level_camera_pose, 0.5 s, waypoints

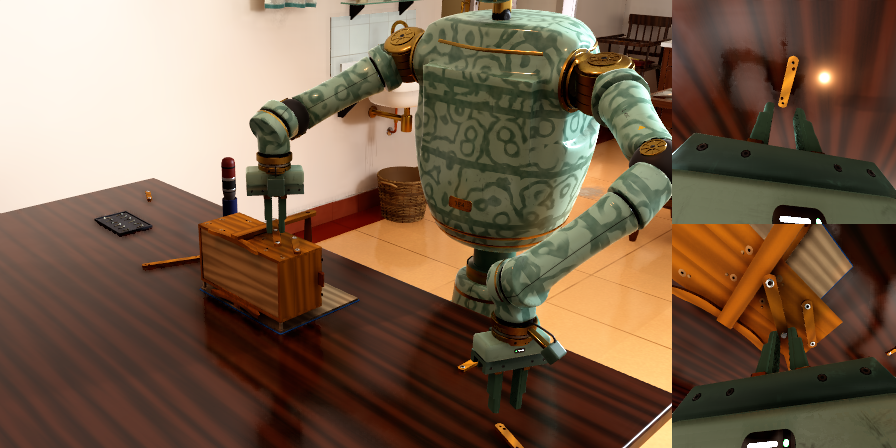R -115 557 1442, 0 100 0, 99 0 13, 13. L 276 699 1043, 0 100 0, -95 0 -31, 28. Base. Camera 757, 0 36 93, 100 -1 0
R471639610500600500599500513013 L569675511500600500405500469028 B500500500

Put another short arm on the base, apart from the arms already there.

R471639610500600500599500513000 L569676511500600500405500468028
